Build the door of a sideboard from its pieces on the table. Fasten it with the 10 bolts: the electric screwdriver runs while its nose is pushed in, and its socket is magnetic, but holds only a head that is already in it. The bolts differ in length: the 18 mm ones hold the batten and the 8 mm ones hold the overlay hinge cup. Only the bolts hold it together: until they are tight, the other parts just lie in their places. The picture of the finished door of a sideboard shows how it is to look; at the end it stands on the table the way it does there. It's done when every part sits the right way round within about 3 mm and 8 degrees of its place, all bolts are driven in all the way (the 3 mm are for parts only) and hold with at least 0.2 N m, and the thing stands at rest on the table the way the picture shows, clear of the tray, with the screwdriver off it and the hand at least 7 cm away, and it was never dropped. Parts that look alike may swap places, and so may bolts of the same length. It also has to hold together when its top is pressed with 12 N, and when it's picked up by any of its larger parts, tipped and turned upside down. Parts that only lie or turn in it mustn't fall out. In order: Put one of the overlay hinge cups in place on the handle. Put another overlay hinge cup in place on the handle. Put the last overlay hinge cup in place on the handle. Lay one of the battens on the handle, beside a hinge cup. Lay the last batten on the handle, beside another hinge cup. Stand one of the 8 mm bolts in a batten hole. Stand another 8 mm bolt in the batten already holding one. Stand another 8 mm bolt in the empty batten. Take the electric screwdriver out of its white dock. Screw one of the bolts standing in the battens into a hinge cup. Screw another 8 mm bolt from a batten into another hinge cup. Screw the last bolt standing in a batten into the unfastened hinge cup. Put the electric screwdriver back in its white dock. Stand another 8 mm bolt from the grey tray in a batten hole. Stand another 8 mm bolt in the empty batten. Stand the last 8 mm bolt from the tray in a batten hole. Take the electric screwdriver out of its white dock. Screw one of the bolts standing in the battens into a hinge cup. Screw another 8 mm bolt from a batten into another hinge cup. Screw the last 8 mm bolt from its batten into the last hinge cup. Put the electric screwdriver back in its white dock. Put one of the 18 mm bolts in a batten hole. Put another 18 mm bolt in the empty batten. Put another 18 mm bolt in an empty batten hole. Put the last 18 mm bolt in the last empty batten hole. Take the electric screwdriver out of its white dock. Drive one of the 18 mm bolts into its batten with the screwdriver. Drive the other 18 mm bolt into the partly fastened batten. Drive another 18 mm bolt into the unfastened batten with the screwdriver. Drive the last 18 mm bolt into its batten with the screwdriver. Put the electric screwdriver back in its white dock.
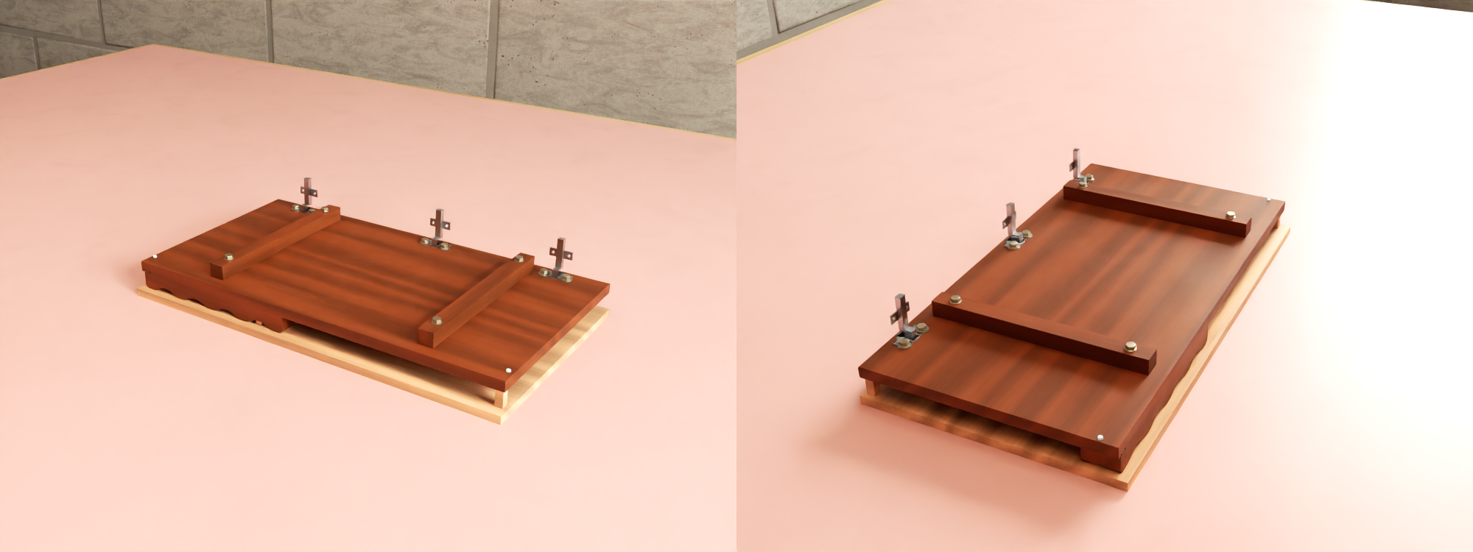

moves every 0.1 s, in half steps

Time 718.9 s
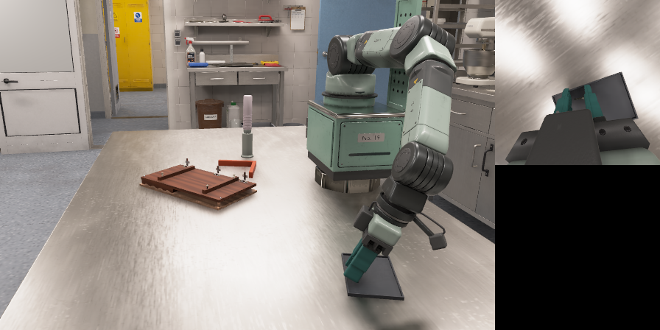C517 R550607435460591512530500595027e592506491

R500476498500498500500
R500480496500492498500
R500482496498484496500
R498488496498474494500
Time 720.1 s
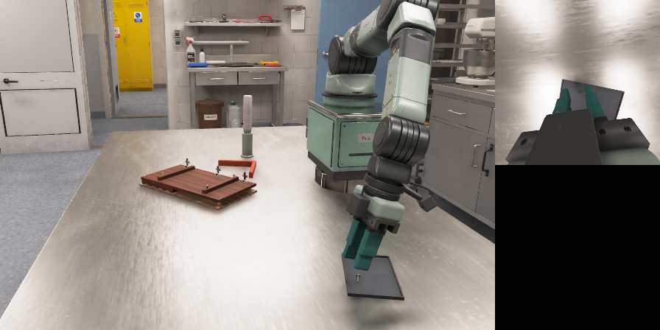C517 R550600431473596492473500596030e583489494

R502500494504464490500
R500498494504462490500
R500498494504462490500
R500498494506462490500
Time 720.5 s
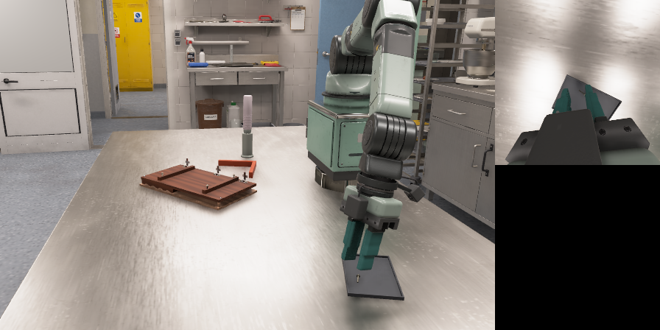C517 R550600430482598489449500586030e574487494

R502500494506462490500
R502500496506464492500
R500500496506464492500
R500500496508462492500
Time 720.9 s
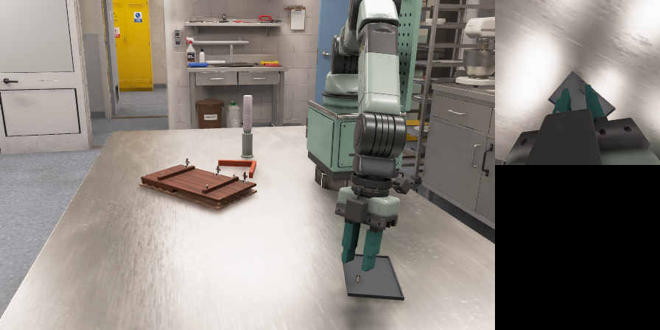C517 R551600429491599490428500569030e565488495

R500500498508462492500
R502500498508462494500
R500500498508464494500
R500502498510468494500
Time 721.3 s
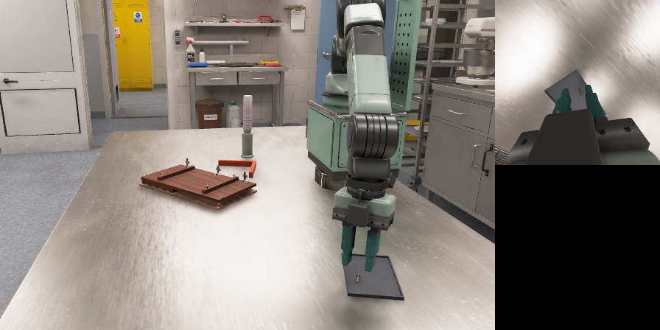C517 R551600428497600495412500548030e559491495

R498500498508470496500
R500500498506476498500
R500500498504482498500
R500500500502490498500
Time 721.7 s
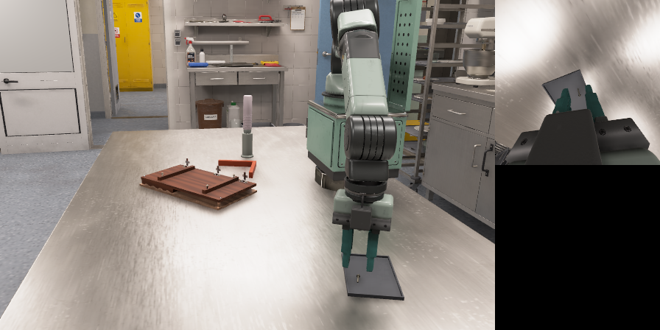C517 R551600428500600500405500531030e557494494

hold
hold
hold
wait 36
R500500500498500502497
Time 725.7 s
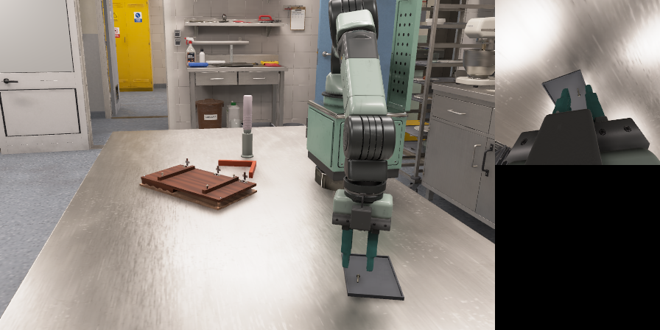C517 R550600428500600500405500530030e556494495

R500500502492500504500
R502498502484500505500
R502498504476500507497
R504500508472498509500
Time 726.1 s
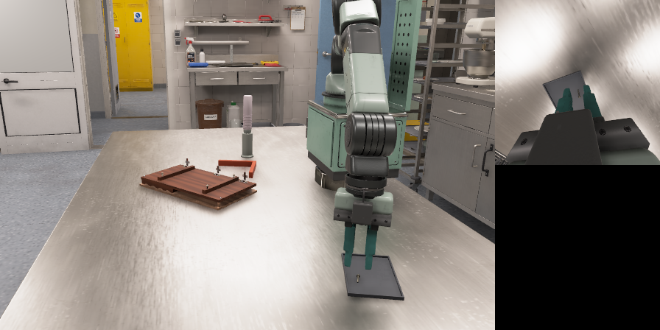C517 R551600428496599487405500530024e558488496

R504502510468498511497
R504502510464500511500
R504500508464500511497
R504500510464500511500
